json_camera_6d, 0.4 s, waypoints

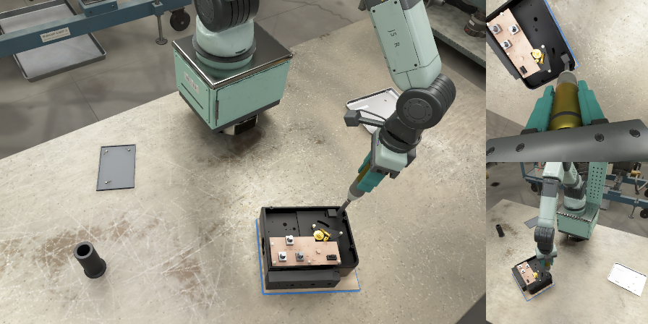R 259 34 763, -17 60 78, 25 -74 62, 33. Camera 829, 8 -60 -80
{"arm": {"position": [0.259, 0.034, 0.763], "rotation": [-0.954, -0.298, 0.024, 0.248, -0.745, 0.619], "gripper": 0.033}}

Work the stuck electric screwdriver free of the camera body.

{"arm": {"position": [0.261, 0.035, 0.761], "rotation": [-0.951, -0.308, 0.010, 0.247, -0.744, 0.620], "gripper": 0.023}}
